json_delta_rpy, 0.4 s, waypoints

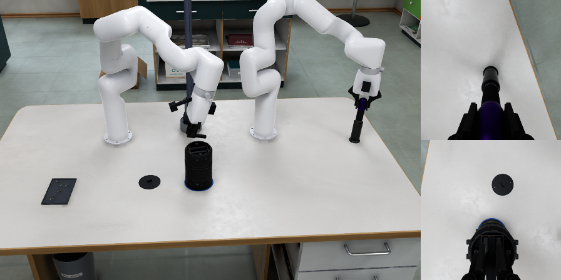R 405 -2 249, 5 -29 -96, -99 -17 0, 13. L 142 731 190, 0 0 -100, 42 91 0, 35. Camera 1772 -23 1119, -83 5 -56, 6 100 0

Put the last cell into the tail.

{"right": {"position": {"x": -3.7, "y": 3.1, "z": -19.7}, "rotation": {"roll": 0.0, "pitch": 0.0, "yaw": -0.1}, "grip": 0.00}, "left": {"rotation": {"roll": 0.0, "pitch": 0.0, "yaw": -0.1}, "grip": 0.00}}
